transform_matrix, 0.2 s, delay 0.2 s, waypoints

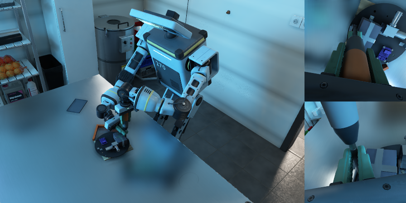R 533 134 74, -19 95 -24, 98 20 2, 10. L 531 139 170, 1 0 -100, 100 -1 1, 34. Base. Camera 1127 1029 1113, -53 -60 -60, -77 64 5
right matrix: -0.064 0.980 -0.190 0.533 0.233 0.200 0.952 0.134 0.970 0.017 -0.241 0.074; gripper: 0.010
left matrix: 0.008 1.000 0.013 0.531 1.000 -0.008 0.005 0.139 0.005 0.013 -1.000 0.170; gripper: 0.034
base: 0.000 0.000 0.000

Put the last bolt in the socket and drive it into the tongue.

right matrix: -0.064 0.981 -0.181 0.533 0.239 0.192 0.952 0.134 0.969 0.018 -0.246 0.074; gripper: 0.000
left matrix: 0.008 1.000 0.022 0.532 1.000 -0.008 0.005 0.139 0.005 0.021 -1.000 0.171; gripper: 0.000
